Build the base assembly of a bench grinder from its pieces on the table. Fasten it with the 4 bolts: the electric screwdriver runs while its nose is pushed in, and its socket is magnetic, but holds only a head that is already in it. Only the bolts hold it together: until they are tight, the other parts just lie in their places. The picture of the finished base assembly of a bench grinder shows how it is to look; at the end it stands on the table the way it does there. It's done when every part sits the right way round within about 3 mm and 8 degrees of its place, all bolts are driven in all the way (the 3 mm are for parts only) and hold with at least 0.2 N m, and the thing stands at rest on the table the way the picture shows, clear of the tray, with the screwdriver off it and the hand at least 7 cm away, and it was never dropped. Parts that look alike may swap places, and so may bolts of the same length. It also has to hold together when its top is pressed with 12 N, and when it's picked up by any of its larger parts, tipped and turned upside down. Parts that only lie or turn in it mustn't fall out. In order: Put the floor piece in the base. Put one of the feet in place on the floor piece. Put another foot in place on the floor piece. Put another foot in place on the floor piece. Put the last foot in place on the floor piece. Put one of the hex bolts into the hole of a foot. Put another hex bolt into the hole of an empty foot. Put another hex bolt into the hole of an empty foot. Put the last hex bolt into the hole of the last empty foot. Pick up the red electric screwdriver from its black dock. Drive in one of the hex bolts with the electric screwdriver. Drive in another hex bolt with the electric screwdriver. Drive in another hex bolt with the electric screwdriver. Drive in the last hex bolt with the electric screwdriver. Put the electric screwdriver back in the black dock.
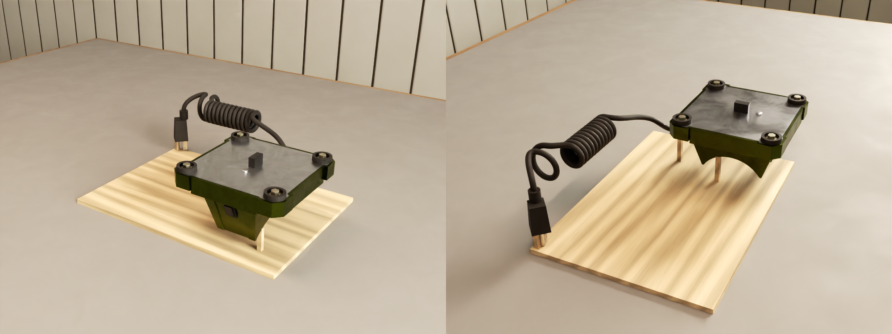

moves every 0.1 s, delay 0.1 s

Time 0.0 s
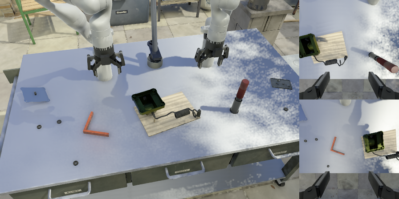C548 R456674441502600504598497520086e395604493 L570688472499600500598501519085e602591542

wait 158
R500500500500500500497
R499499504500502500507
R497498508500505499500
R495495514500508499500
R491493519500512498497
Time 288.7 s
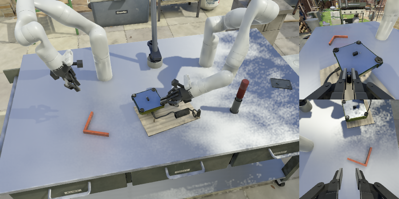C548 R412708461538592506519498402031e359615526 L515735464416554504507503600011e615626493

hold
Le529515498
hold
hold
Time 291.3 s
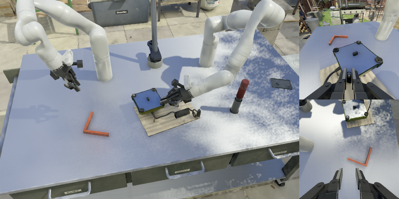C548 R412708461538592506519498402031e359615526 L515735464416554504507503600011e622630492

L499501500
hold
L500500500
hold
hold
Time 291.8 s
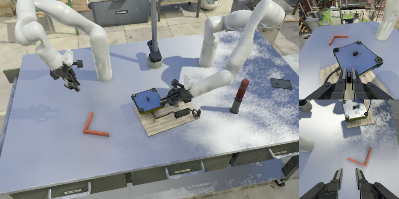C548 R412708461538592506519498402031e359615526 L515735464416554504507503600011e622630492

hold
hold
hold
hold
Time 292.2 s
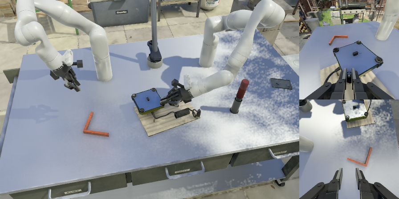C548 R412708461538592506519498402031e359615526 L515735464416554504507503600011e622630492

hold
hold
hold
hold
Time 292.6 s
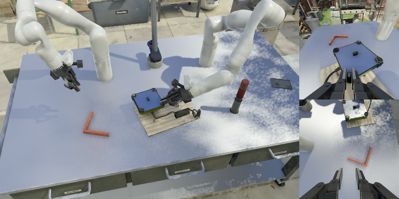C548 R412708461538592506519498402031e359615526 L515735464416554504507503600011e622630492

hold
hold
hold
hold
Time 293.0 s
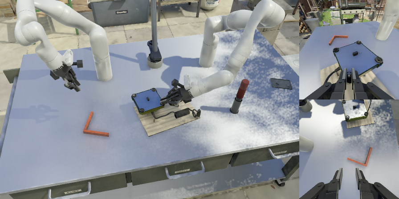C548 R412708461538592506519498402031e359615526 L515735464416554504507503600011e622630492

hold
hold
hold
hold
